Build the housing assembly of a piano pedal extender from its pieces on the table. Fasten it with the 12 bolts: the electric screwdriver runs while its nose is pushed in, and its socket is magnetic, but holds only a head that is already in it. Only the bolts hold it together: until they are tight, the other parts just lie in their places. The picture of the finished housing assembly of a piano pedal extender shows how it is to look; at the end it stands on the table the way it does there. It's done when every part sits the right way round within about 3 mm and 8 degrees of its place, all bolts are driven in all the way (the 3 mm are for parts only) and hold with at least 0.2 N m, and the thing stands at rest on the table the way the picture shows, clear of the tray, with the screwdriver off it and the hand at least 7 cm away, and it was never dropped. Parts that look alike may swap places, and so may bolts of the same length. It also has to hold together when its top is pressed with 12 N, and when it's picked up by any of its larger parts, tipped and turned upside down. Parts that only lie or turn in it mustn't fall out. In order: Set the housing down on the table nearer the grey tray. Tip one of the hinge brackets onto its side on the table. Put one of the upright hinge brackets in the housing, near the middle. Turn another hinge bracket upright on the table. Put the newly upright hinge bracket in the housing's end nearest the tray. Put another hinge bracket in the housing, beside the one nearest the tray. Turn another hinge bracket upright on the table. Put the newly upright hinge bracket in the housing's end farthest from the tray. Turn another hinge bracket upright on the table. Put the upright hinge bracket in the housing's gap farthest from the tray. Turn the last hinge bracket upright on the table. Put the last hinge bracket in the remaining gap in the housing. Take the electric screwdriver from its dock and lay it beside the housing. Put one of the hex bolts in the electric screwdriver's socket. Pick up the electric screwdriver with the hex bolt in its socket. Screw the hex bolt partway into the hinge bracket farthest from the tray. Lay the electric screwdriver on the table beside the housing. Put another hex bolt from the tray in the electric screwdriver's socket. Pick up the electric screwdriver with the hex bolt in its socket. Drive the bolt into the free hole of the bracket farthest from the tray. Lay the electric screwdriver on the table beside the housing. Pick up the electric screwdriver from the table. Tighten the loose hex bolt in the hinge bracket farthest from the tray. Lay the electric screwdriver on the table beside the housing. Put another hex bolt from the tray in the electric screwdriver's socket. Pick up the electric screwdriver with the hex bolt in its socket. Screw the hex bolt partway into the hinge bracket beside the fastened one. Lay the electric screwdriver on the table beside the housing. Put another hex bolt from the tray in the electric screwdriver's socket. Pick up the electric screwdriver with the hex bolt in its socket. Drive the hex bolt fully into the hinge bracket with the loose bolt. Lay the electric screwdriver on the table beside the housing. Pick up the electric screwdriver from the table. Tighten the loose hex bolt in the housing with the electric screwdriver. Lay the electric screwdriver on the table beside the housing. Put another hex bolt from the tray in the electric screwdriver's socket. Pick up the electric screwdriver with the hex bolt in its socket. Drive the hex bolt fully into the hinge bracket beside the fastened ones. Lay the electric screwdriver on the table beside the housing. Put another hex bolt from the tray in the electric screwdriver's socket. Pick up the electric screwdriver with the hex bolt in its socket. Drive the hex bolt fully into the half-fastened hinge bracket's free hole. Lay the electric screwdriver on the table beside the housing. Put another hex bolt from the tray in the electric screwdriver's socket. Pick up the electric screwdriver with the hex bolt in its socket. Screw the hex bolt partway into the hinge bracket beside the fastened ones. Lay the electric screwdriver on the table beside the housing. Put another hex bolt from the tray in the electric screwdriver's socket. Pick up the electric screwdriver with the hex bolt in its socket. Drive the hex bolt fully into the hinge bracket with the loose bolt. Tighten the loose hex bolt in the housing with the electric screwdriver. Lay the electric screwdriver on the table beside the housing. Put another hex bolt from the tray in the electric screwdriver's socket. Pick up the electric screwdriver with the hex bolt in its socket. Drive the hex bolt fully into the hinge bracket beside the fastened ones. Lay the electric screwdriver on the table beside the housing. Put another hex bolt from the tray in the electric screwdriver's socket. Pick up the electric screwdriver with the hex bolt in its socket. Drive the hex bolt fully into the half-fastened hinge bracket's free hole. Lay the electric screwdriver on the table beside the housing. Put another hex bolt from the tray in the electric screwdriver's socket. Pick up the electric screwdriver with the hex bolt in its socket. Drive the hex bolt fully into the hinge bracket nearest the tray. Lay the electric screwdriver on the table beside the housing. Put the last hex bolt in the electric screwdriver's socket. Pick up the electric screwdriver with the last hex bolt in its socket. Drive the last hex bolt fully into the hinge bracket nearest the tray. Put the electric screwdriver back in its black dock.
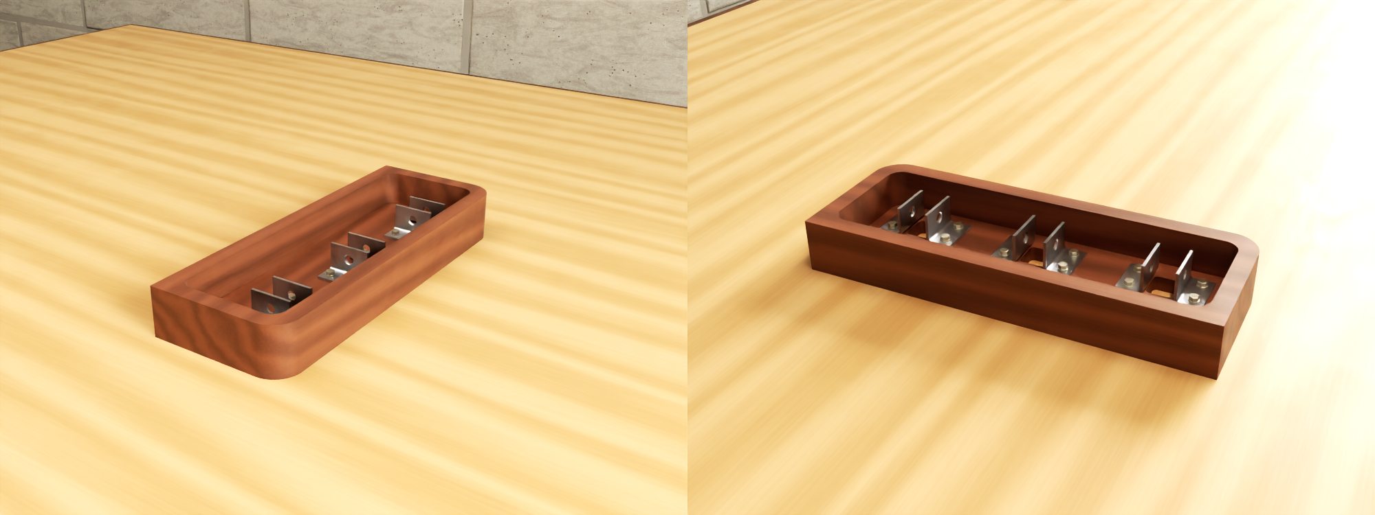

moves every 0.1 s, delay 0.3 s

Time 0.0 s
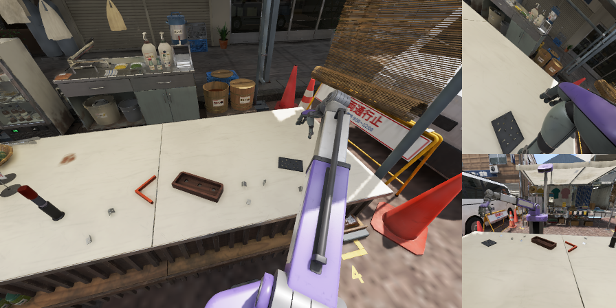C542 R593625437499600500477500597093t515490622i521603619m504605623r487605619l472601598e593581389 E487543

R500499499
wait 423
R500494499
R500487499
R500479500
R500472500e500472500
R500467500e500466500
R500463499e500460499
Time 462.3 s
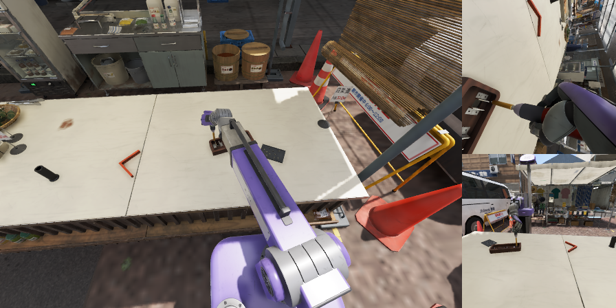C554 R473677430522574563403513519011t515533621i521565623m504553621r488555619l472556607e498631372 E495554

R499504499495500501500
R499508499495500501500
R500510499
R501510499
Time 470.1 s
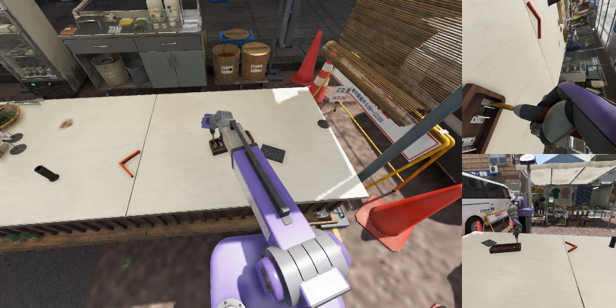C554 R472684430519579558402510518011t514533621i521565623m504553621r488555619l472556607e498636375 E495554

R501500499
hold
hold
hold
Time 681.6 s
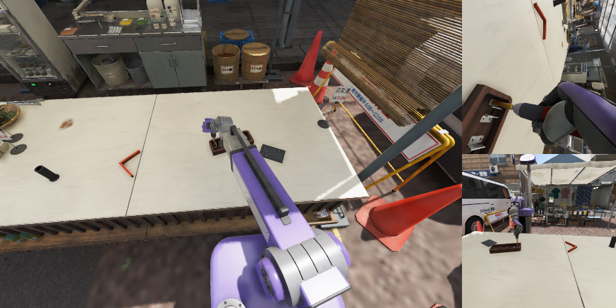C554 R473687426521577561402513517004t512537620i519561622m504551619r488553620l473554607e498638370 E495554

R501502499
hold
hold
R501502500
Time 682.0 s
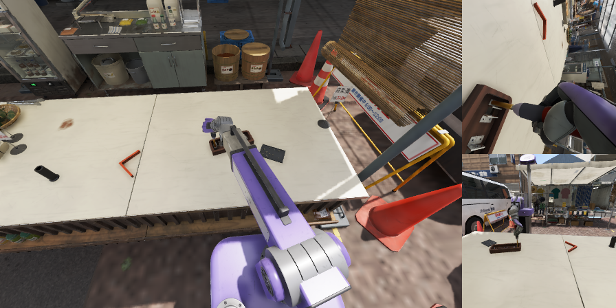C554 R473687426521577561402512517004t512538620i519561622m504551619r488553620l473554607e498638370 E495554

R502503500
hold
hold
R501502499
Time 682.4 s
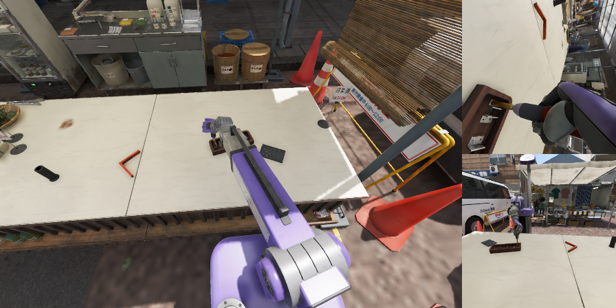C554 R473687426521577561402512517003t512538620i519561622m504551619r488553620l473554607e498639370 E495554

hold
R501503500
R501503500
hold
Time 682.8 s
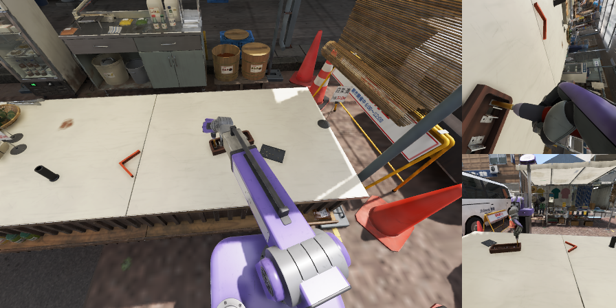C554 R473687426521577561402512517003t512538620i519561622m504551619r488553620l473554607e499639370 E495554

hold
hold
hold
hold
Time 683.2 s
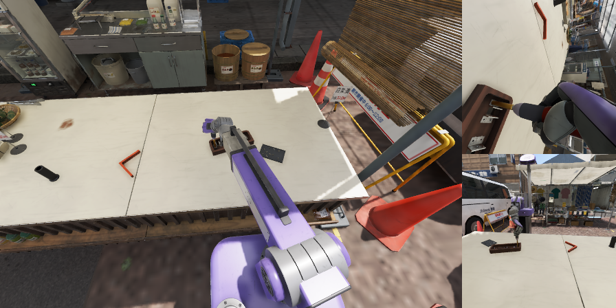C554 R473688426521577561402512517003t512538620i519561622m504551619r488553620l473554607e498639370 E495554

hold
hold
hold
hold
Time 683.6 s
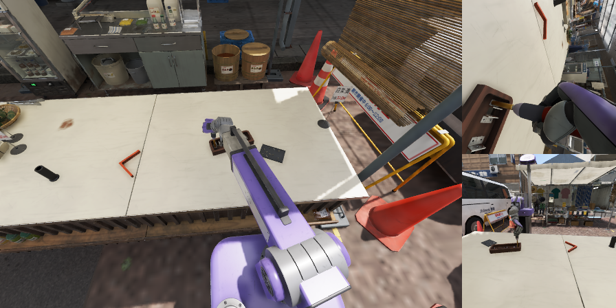C554 R473688426521577561402512517003t512538620i519561622m504551619r488553620l473554607e498639370 E495554

hold
hold
hold
hold
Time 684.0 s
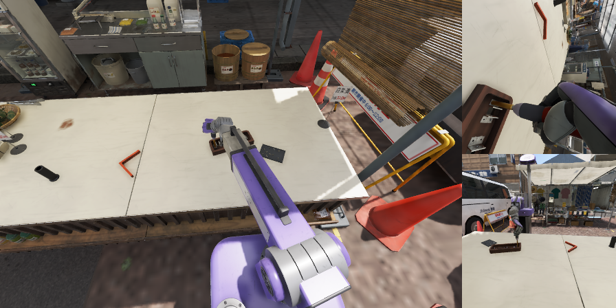C554 R473688427521576561402512517002t510538619i519559622m504551619r488553620l473554607e498639370 E495554

hold
hold
hold
hold
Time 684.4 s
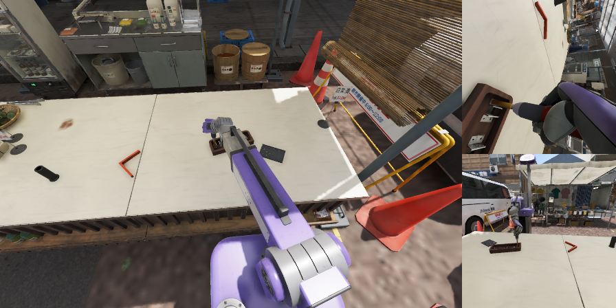C554 R473688427521576561402513517001t512539619i519559622m504551619r488553620l473554607e498639370 E495554

hold
hold
hold
Rt506523489i501483494m500501500
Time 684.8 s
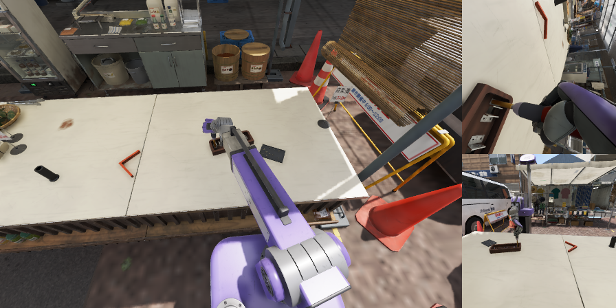C554 R473688427521576561402513518001t512539619i519559622m504551619r488553620l473554607e498639370 E495554

R501500499t505519492i501485495m500502501
R501499500t505517494i501487496m500503502
R501498501t504515495i500488497
R500498502498500500500t504514495i499489497m500502501
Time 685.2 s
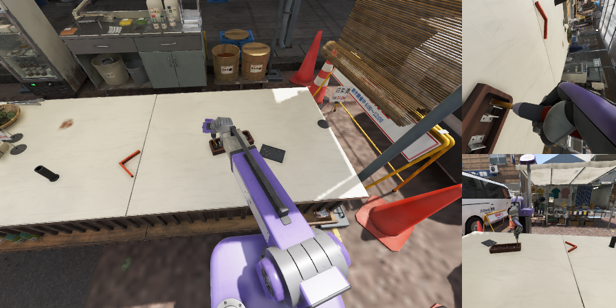C554 R473688427521576561402513518002t513538619i520559622m504551619r488553620l473554607e498639370 E495554

R498499504495500498500t504513495
R495500508492500495500i499490497m500501500
R491502513488500493500t503512496l499501500
R489503516486500491500i500491497m500501500
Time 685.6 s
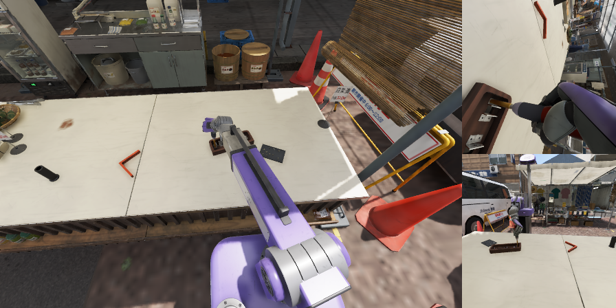C554 R473687427521576561402513517004t513537620i521559622m504554621r488553620l473554607e498639371 E495554

R487504518484500490500
R487505518484500489500t503511497
R488506517485500490500
R490506514487501491500
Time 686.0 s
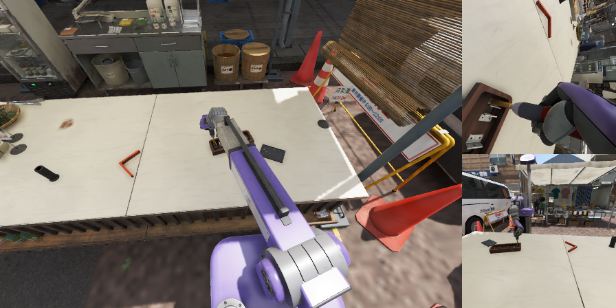C554 R470688432529582549404525514005t513537620i520559622m504555621r488553620l472555607e492635381 E495554

R494505510490501494500i500491498
R496502506493500496500
R499499502
R500495499t503512496
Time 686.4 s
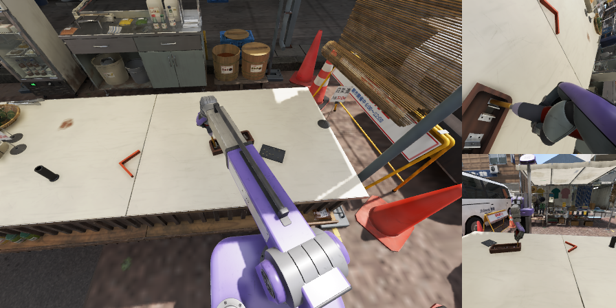C554 R466691438540585534409540509006t513536620i520559622m504555621r488553620l472555607e482633397 E495554

R501490498
R501486498
R500484499
R498483499
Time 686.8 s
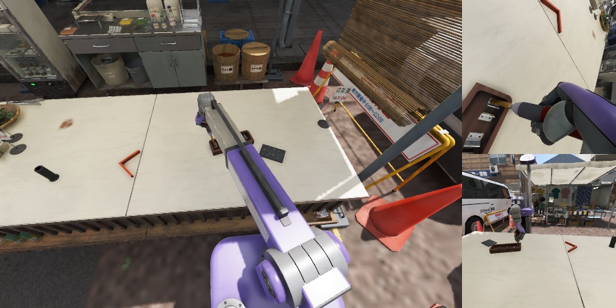C554 R465691439542585531410542507006t514537620i521560622m504555621r488553620l472555607e479633401 E495554

R493483497
R490485495t501511496
R492490496
R497494498
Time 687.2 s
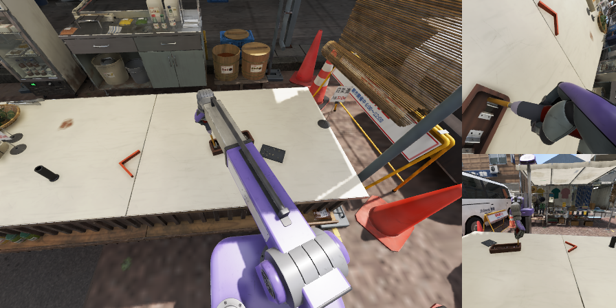C554 R464685438542586530409542507005t515538620i521560622m504555621r488553620l472555607e478629401 E495554

hold
hold
hold
hold
hold
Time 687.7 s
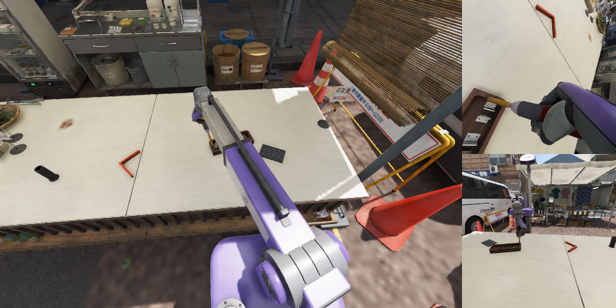C554 R462682437542586530409542507005t515538620i521560622m504555621r488553620l472555607e476626400 E495554

hold
hold
Rt500511496
hold
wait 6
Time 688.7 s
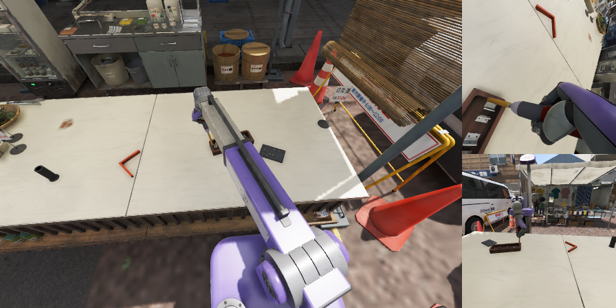C554 R462683437542586530409542507005t514538620i521560622m504555621r488553620l472555607e476626400 E495554

hold
hold
hold
hold
Ri500491498
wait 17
Ri499492498
hold
hold
hold
R500498499499501500500
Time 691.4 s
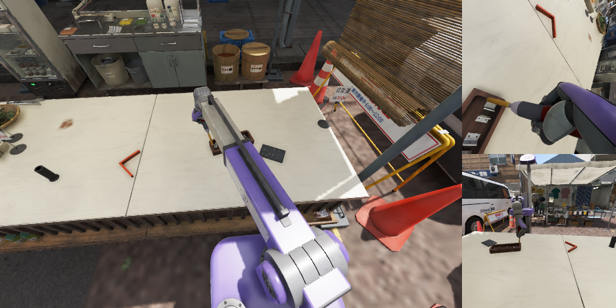C554 R462683437542586530409542507005t514538620i521560622m504555621r488553620l472555607e476626400 E495554

R497497500497504502500
R492496501494507504500
R490497503491510507500
R491499503490512509500
R496501504490513511500
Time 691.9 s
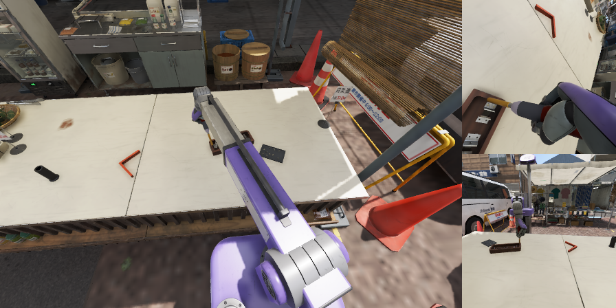C554 R461683437542586528409542508005t514538620i521560622m504555621r488553620l472555607e475625401 E495554

R499502503490514511500
R501503502490514512500
R502504501490514512500
R504505499491513512500
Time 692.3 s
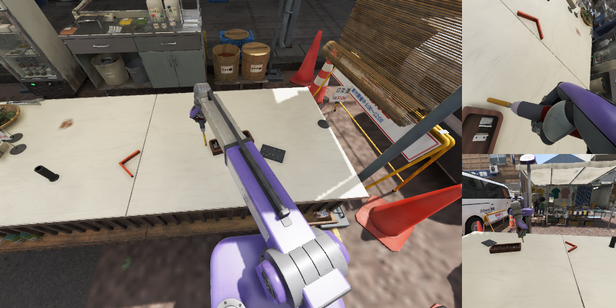C554 R458683438536593512407534516005t514538620i521560622m504555621r488553620l472555607e476625407 E495554

R504506496492513512500
R504509494492514513500
R504510493493514514500
R505511492494514514500
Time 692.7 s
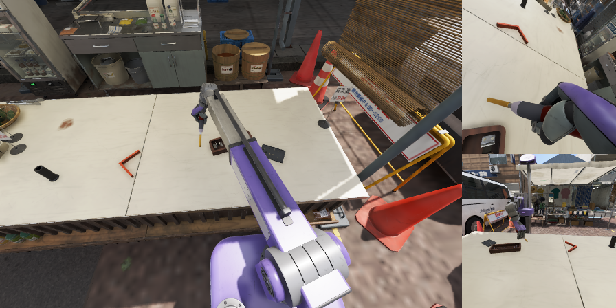C554 R457685438522597494407523530005t514538620i521560622m504555621r488553620l472555607e482628412 E495554

R506511491494513514500
R505512489495513514500
R504512488495513514500
R503513485496514514500
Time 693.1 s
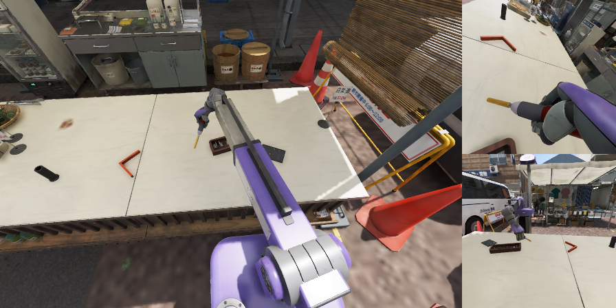C554 R458689436503598483411510545005t514538620i521560622m504555621r488553620l472555607e490635411 E495554

R501514483497514515500
R498516481498514515500t501512496
R496517480498513515500
R495518479498513515500
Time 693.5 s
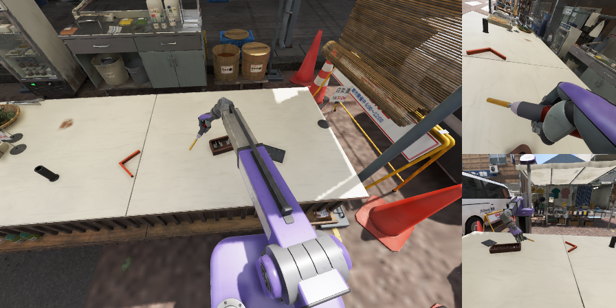C554 R458695431482596478420498559005t514538620i521560622m504555621r488553620l472555607e498644405 E495554

R494519478499513515500
R493522477500513514500
R491523477500512513500
R492522481500509509500
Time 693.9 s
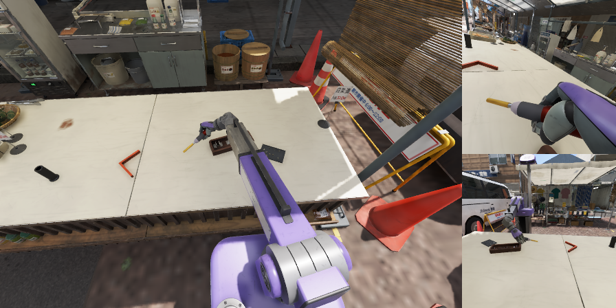C554 R456701425460589480433486573005t514538620i521560622m504555621r488553620l472555607e503656393 E495554

R494520487500506506500
R498512494
hold
Rt502512495
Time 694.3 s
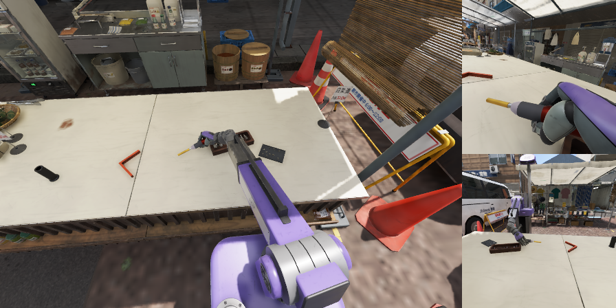C554 R451710417443581487448476582005t514538620i521560622m504555621r488553620l472555607e503669380 E495554

hold
hold
hold
hold
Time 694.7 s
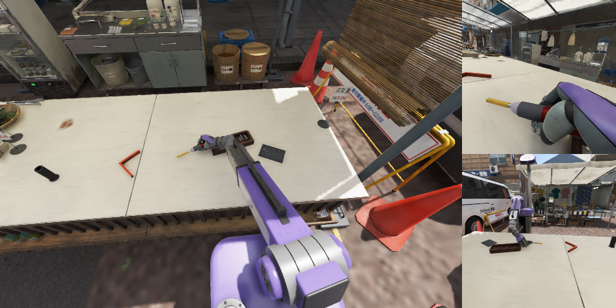C554 R451714416441580489451475583005t514538620i521560622m504555621r488553620l472555607e503672377 E495554

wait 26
R501499499501501500500
R500503499501503498500
R499507498501504498500
R499508498
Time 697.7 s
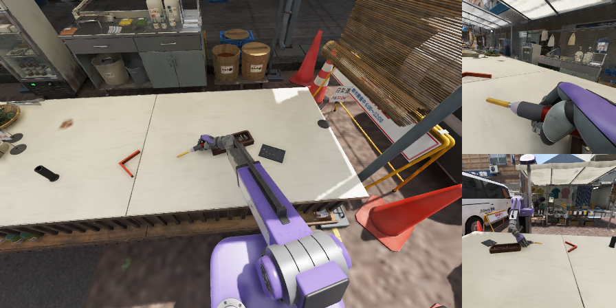C554 R451714416441580489451475583004t514538619i521560622m504555621r488553620l472555607e503672378 E495554

R500506499500501499500
R501504500
R501503500t501507498i500495499
Rt500501500i500499500
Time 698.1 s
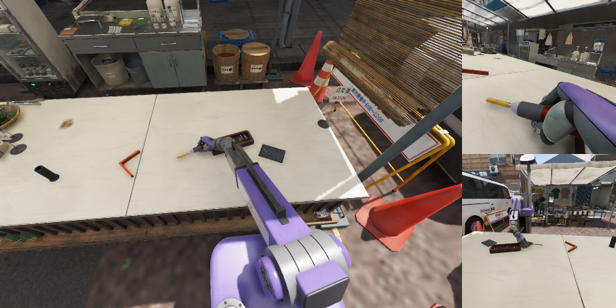C554 R450717416442581492453475585004t514538619i521560622m504555621r488553620l472555607e502674376 E495554

Rt500499500i500501500r500501500
Rm500501500l500501500
Rt500501499i500501500m500502500r500502500l500502500
Rt500501499i500501500r500503500l500502500
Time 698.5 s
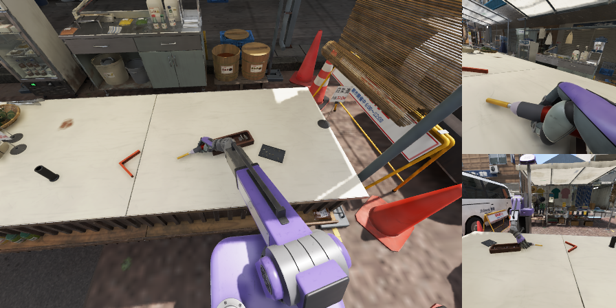C554 R450718416443582492453476585007t514536620i521560622m504555621r488553620l472555607e501675376 E495554

Rt501500499i500502500m500503500r500504500l500503500
Rt501501499m500502500
Rt501500499i500502500m500503500r500503500l500503500
Rt501495500i500507500m500507501r500507500l500508500
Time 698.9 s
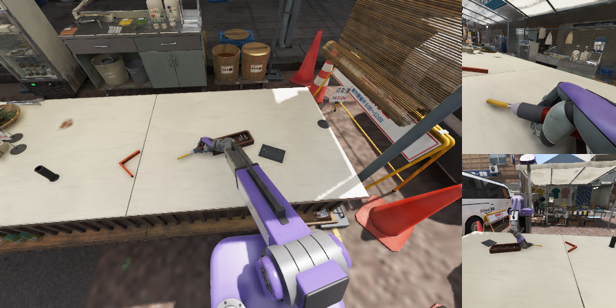C554 R450718416443582492453476585011t513534620i521562623m504557621r488555619l472557607e501676376 E495554

Rt502491501m500509501r500507500l500510500
Rt502490502m500508502r500508500l499511500
R501499499t501495502i500501500r500508500l501506500
Rt500499501
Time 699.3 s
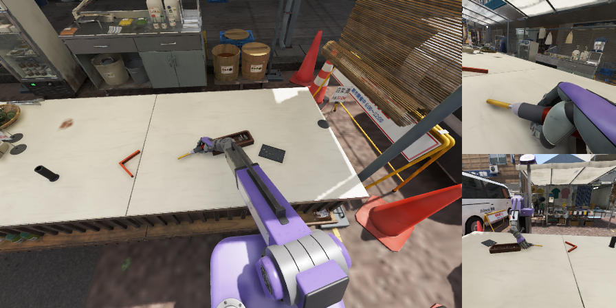C554 R450718416443582492453476585018t514531620i521567623m504562621r488561619l472563607e501675376 E495554

Rt500498500i500503500m500505500r500507500l501502500
Rt500496500i500505500m500507500r500507500l500504500
Ri500505500l500504500
Rm500503500
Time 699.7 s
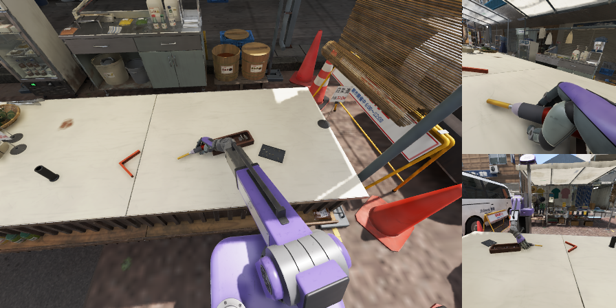C554 R450718416443582492453476585030t515525622i521570623m504569623r488570620l473571607e501675376 E495554

Rt500497500i500502500m500502500r500502500l500503500
R501498499t500495500i500505500m500505500r500504500l500506499
Rt500493500i500507500m500507500r500507500l500509498
hold
Rl500504499
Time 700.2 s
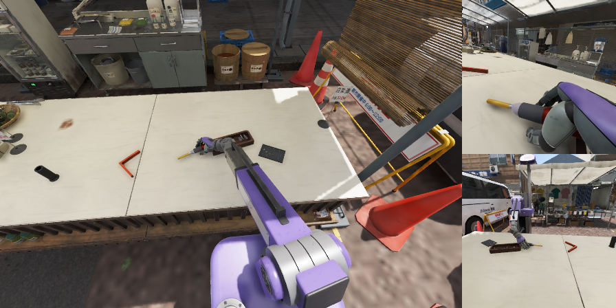C554 R450718416443582492453476585040t515520621i521575623m504575623r488576620l473575607e501675376 E495554

Rr500501500
hold
hold
R501498500
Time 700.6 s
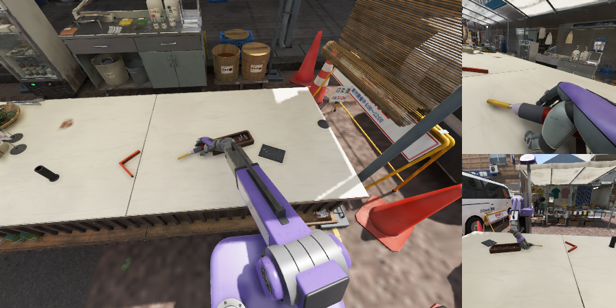C554 R450718416443582492453476585053t515514621i521582623m504582623r488583620l473584606e501675376 E495554

R502494499
R503489497
R504481494
R505475492
R503469494
R502467497
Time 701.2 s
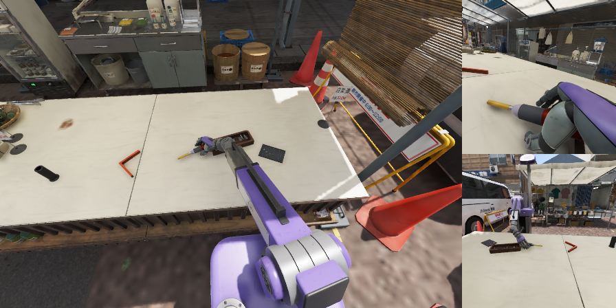C554 R451716415443582492453476585053t515514621i521582623m504582623r488583620l473584606e502674375 E495554

R500475499
hold
hold
hold
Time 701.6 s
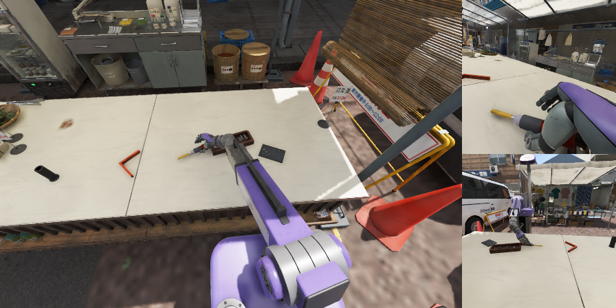C554 R451706413443582492453476585053t515514621i521582623m504582623r488583620l473584606e503665373 E495554

hold
hold
hold
hold
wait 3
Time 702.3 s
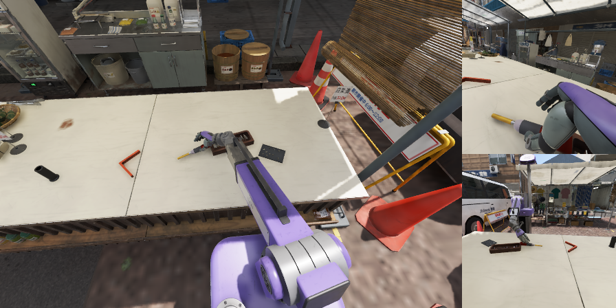C554 R451703413443582492453476585053t515514621i521582623m504582623r488583620l473584606e503662373 E495554

hold
R501501500501499500500
R500507500503495500500
R499510500504493500500
R499507499
hold
R501499499
hold
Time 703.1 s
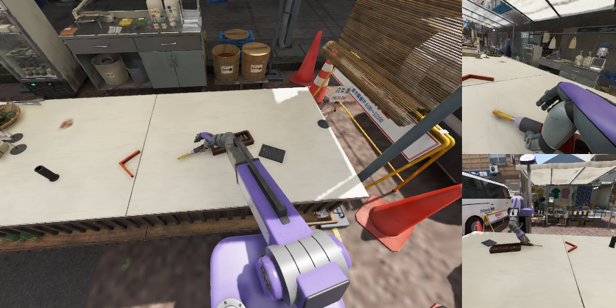C554 R451706413443582491448473581053t515514621i521582623m504582623r488583620l473584606e503665374 E495554

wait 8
R501502499500500499500
R501508499501500498500
R500514500501500498500
R499517502
R498517504
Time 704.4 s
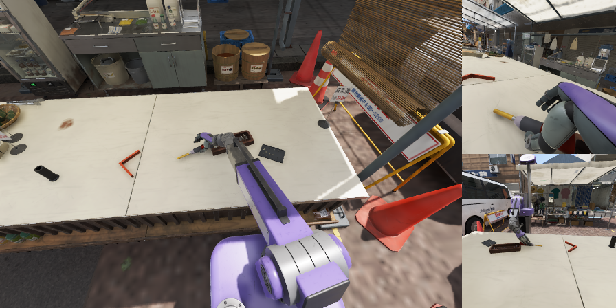C554 R451707413444582491448473581053t515514621i521582623m504582623r488583620l473584606e503666375 E495554

R498516504
R499512503
R500509501t500499500i500498500l500501500
R500504501t500502500i500495500m500496500r500496500l500498501
